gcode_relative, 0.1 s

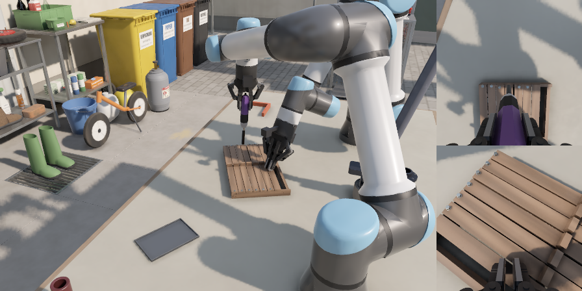R 323 -17 813, 22 38 -90, 87 -50 0, 9. L 464 -155 957, 3 -1 -100, -90 -44 -2, 28. Camera 72 1046 1454, 34 -82 -47, -93 -38 -2

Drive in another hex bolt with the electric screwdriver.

T1 G91 G1 X0.0 Y0.0 Z0.0 A0.0 B0.0 C0.0 S9.5
T2 G91 G1 X-0.4 Y0.2 Z-0.9 A0.0 B0.0 C0.0 S18.3
